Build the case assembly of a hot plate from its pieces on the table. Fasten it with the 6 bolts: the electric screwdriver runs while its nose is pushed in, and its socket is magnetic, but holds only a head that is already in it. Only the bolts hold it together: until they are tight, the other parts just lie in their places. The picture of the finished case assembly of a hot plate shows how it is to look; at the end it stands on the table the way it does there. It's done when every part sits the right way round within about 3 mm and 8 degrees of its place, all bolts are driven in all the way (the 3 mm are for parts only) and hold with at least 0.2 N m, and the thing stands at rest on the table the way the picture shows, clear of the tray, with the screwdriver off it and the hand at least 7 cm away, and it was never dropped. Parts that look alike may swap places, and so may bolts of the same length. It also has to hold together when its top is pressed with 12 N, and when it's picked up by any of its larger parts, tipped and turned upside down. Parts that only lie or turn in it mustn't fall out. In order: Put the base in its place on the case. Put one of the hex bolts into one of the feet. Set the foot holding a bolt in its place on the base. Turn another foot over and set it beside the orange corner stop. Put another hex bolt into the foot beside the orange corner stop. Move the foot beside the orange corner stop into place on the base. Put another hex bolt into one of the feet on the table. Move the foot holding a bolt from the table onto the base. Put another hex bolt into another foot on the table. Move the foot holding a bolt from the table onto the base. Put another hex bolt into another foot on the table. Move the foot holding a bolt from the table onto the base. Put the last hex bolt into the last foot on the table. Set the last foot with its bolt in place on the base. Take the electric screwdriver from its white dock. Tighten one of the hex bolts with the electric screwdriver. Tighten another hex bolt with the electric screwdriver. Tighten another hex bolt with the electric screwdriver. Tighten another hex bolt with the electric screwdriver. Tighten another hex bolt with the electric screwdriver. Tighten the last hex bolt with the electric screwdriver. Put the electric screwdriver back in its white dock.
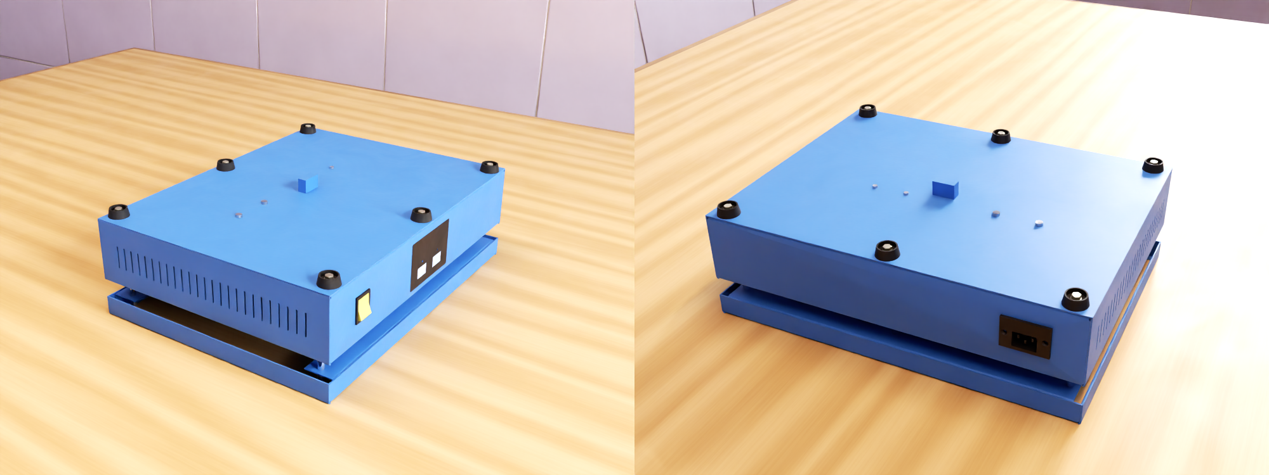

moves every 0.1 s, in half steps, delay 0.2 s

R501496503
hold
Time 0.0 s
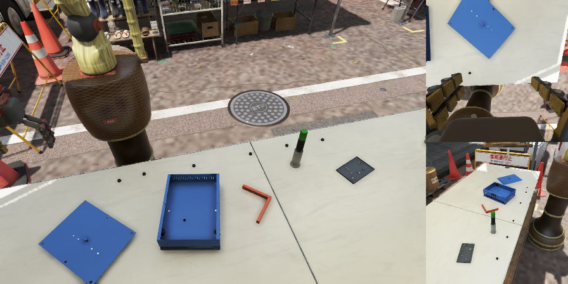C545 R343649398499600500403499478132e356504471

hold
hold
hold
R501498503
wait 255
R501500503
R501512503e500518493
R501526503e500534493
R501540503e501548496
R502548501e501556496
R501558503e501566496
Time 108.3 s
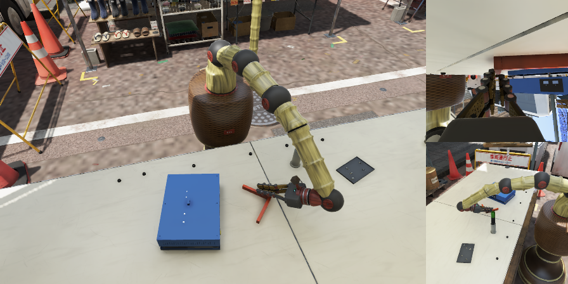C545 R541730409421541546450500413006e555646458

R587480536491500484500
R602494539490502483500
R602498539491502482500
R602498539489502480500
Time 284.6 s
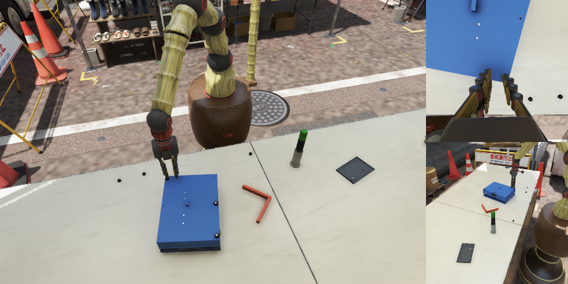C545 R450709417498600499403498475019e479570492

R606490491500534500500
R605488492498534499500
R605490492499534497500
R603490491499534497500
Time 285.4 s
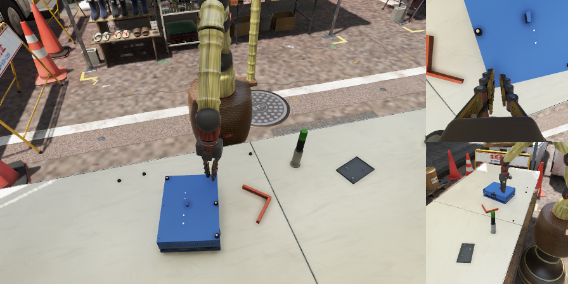C545 R495706412498600500403498525011e500567492

R605490492499534497500
R605492495499534497500
R607496501499534497500
R606498505499534497500
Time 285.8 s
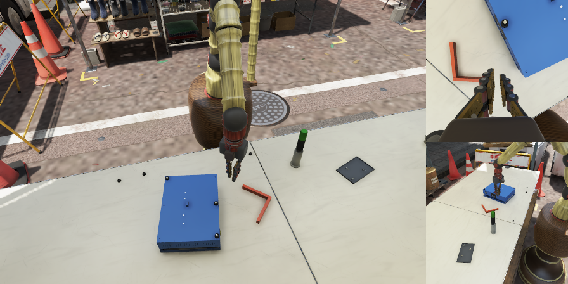C545 R513704411498600500410498544010e507568491

R605502507500534500500
R604508511500534500500
R605514517499536497500
R604516526499536497500
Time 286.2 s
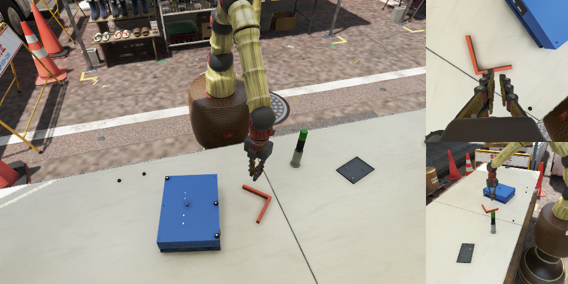C545 R535705411498600500423498564011e517569491

R602516532499534497500
R602516536499534497500
R599518539499534497500
R599520539499534497500
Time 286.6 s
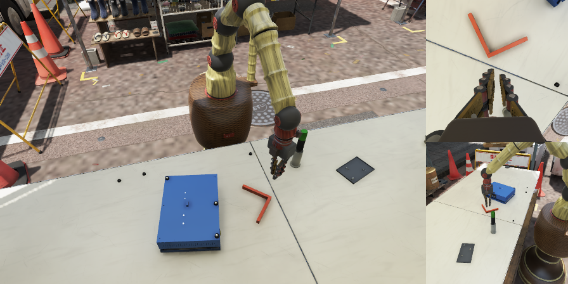C545 R560709417499600500444499583010e530572491

R599522539499534497500
R599520539499534497500
R598520541501534498500
R598520541501534498500
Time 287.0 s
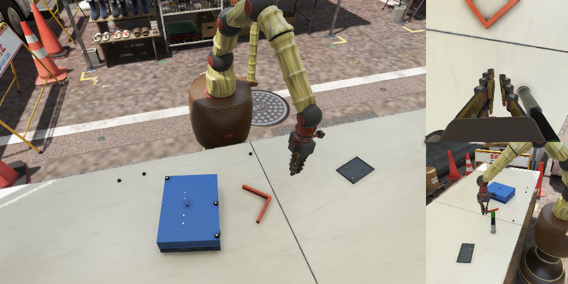C545 R578713423500600500462500593011e538574492

R601520540499534497500
R603518542499532497500
R603516542498532499500
R601516543498534499500
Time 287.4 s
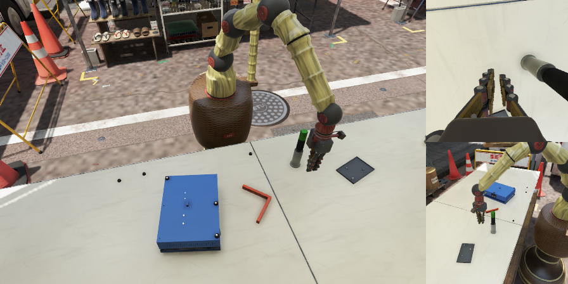C545 R602719432500600500488500599010e552580494

R600518542499534497500
R597518543499532497500
R591518541501530498500
R582516537501528498500
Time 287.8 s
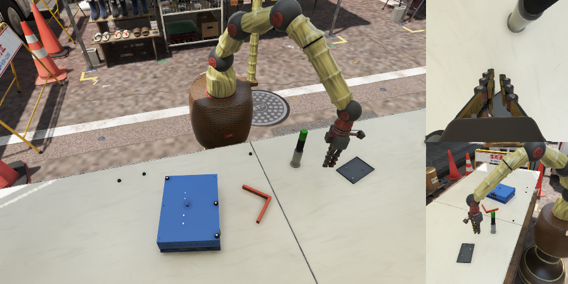C545 R623723440500600500511500599011e564587497

R566512528499522497500
R544506518499514497500
R524502511499508497500
hold
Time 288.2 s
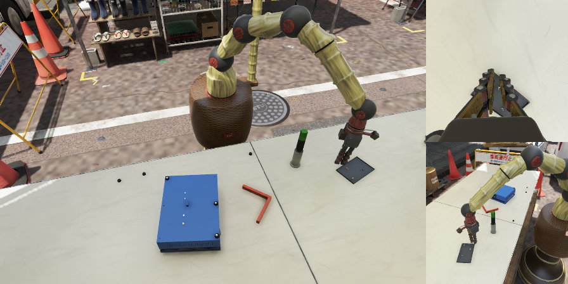C545 R637726445500600500526500597010e571592498

hold
R498494499
hold
hold
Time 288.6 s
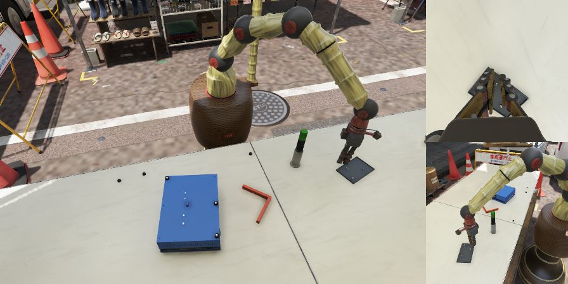C545 R639727446501600500528500596011e572593499

hold
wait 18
R504500498500502500500
R513504495500504500500
R530512489500510500500
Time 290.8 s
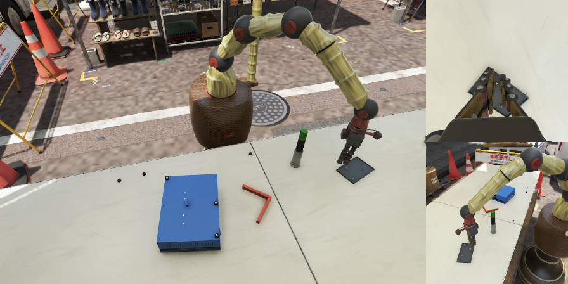C545 R639727446501600500528500596010e573593498

R543520486500514500500
R540528488500514500500
R523534494
R507528500499504497500
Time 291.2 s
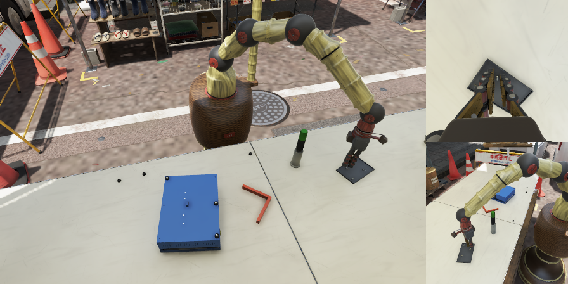C545 R646730443500600500535500594010e576599497

R498518503
R498508503
hold
R499498502
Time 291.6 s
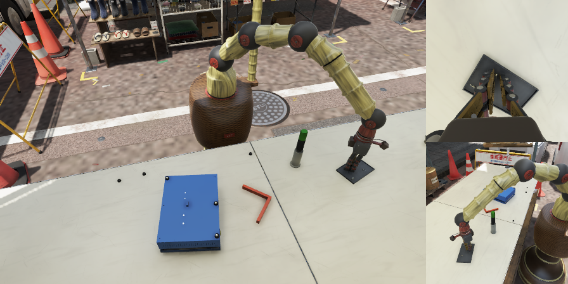C545 R648736443501600500538499593011e579604495

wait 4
R496498502
R494500501
hold
R493500503
hold
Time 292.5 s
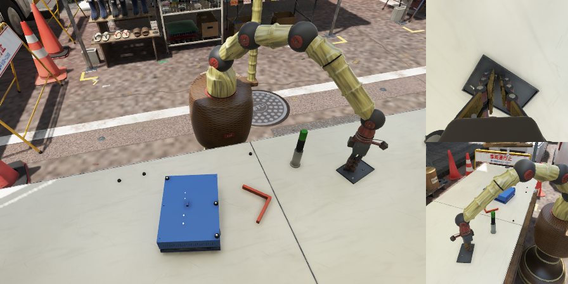C545 R648736443502600500537499593010e579605495

hold
hold
hold
hold
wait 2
